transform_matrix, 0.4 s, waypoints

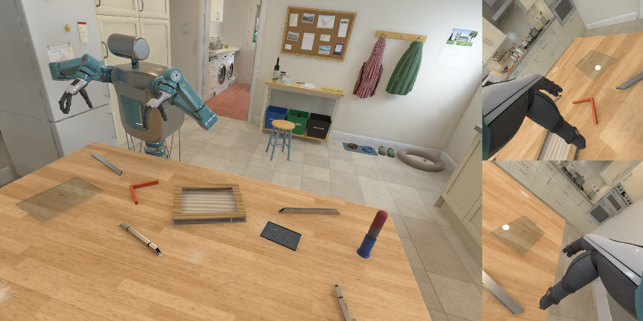R 485 47 1061, 0 0 -100, 100 0 0, 96, tips 15 -12 123, 21 106 124, 4 106 125. L 367 432 1067, 0 1 -100, -100 0 0, 96, tips 15 12 123, 21 -106 124, 4 -105 125. Base. Camera 1119 1269 1501, -78 -40 -48, -50 86 10
right matrix: 0.004 1.000 0.003 0.485 1.000 -0.004 -0.002 0.047 -0.002 0.003 -1.000 1.061; gripper: 0.096; thumb: 0.015 -0.012 0.123; index: 0.021 0.106 0.124; middle: 0.004 0.106 0.125
left matrix: 0.005 -1.000 -0.001 0.367 -1.000 -0.005 0.005 0.432 -0.005 0.001 -1.000 1.067; gripper: 0.096; thumb: 0.015 0.012 0.123; index: 0.021 -0.106 0.124; middle: 0.004 -0.105 0.125
base: 0.000 0.000 0.000

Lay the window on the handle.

left gripper: 0.072; index: 0.016 -0.106 0.124; middle: 0.007 -0.044 0.075
